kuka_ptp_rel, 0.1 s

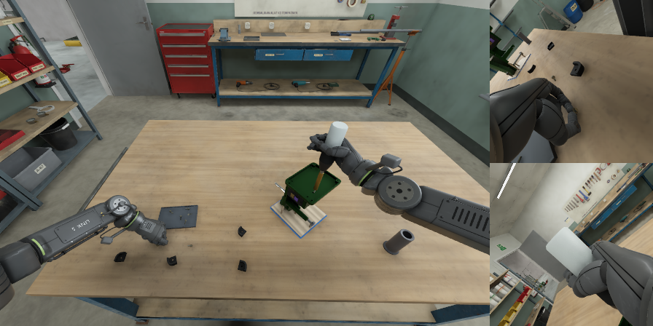R joints 53 76 -70 125 133 19 31, 519 -171 381, 34 94 3, 94 -34 3, 0, tips 15 44 98, 17 47 104, 4 37 100, -11 43 103, -24 61 92. L joints 40 55 -69 73 -69 63 78, 428 304 -4, 0 0 -100, 16 99 0, 0, tips 15 -34 90, 16 -46 90, 5 -37 53, -8 -36 48, -18 -35 43. Torso joints 761. Base. Camera 135 -1 676, 72 0 -69, 0 -100 0

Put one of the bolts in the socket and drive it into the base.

R: PTP_REL {A1 0.11, A2 -0.48, A3 -0.10, A4 0.69, A5 0.77, A6 0.55, A7 -0.10}
L: PTP_REL {A1 0.03, A2 0.19, A3 0.03, A4 0.23, A5 0.02, A6 0.04, A7 0.09}
